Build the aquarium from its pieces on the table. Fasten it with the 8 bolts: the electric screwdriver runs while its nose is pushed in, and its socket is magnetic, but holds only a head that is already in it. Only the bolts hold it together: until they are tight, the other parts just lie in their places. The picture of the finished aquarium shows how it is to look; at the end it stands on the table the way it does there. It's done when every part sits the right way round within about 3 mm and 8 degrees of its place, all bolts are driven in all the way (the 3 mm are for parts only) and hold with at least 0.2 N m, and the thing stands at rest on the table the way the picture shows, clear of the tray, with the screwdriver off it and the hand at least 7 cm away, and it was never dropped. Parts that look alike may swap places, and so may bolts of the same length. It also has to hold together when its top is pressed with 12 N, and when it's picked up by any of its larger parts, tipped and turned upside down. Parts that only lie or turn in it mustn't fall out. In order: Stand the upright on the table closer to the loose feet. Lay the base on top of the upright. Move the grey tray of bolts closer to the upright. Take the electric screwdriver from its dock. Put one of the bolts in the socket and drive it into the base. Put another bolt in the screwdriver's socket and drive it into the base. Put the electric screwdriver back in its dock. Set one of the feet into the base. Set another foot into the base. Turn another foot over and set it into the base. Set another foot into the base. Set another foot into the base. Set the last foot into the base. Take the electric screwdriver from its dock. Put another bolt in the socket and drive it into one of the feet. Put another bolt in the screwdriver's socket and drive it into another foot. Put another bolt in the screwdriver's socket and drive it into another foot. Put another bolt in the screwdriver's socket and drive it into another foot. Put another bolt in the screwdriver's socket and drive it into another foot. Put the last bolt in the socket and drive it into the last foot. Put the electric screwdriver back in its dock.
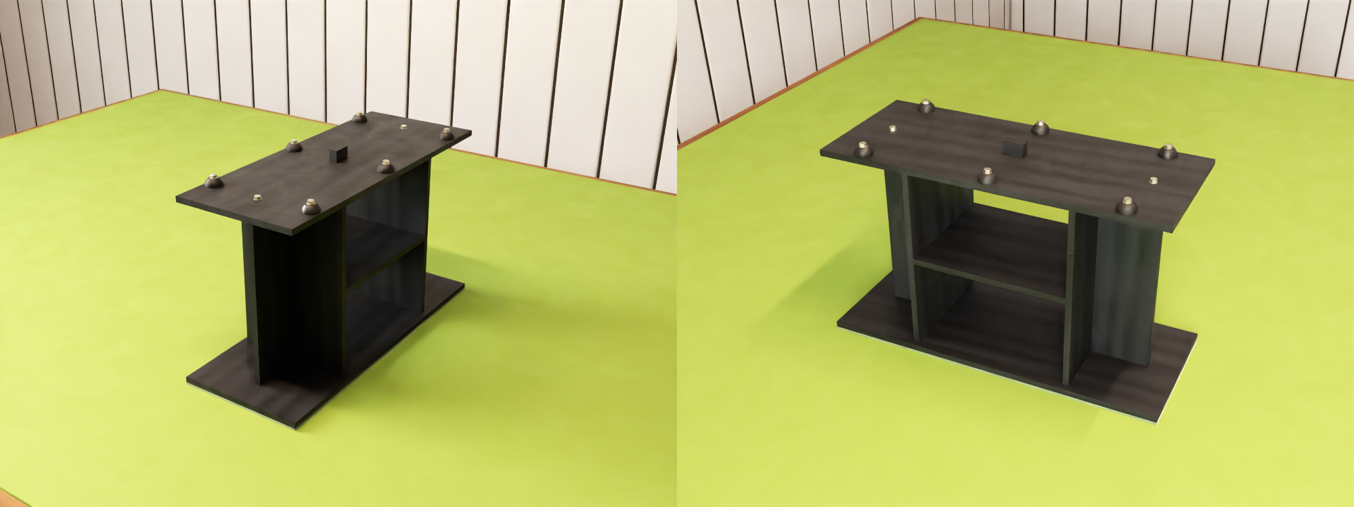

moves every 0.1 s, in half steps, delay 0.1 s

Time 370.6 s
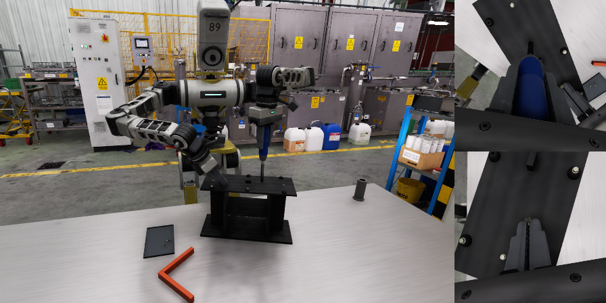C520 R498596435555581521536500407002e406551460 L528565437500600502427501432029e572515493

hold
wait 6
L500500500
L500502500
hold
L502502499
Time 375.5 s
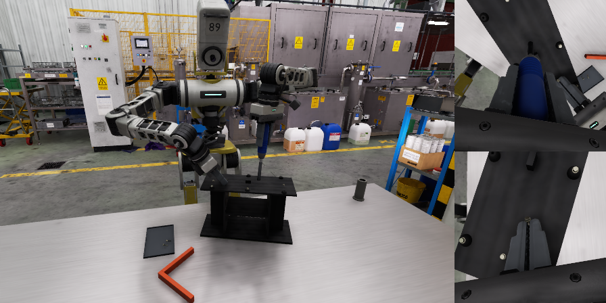C520 R498596435555581521536500407002e406550460 L528563438487599497428488432029e580517498

L497516521480500551500
L498520525478500555500
L499520524481500552500e564556574
L501516520485500544500
L500512516487500531500
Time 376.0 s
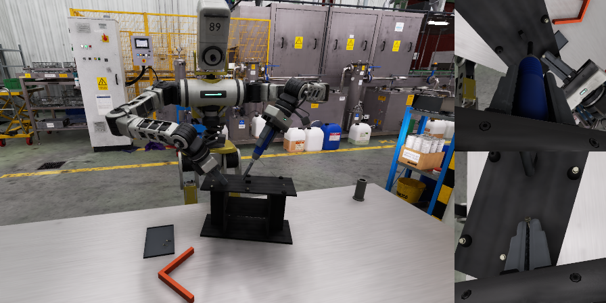C520 R498596435555581521536500407002e406549461 L527568444444580480444445438029e598532517

L501510510492500522500
L501504504496500514500
hold
hold
hold
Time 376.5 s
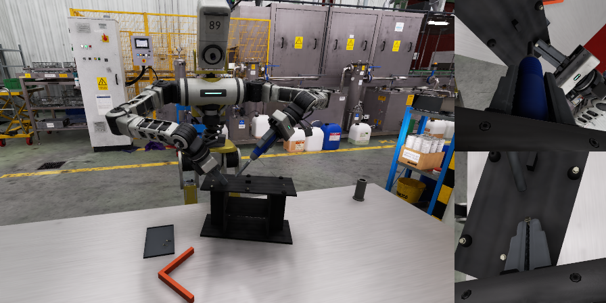C520 R498596435555581521536500407002e406550461 L527570446433570476453434441029e600536522

hold
hold
hold
L500498500498500501500
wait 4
L497500500
L493500498
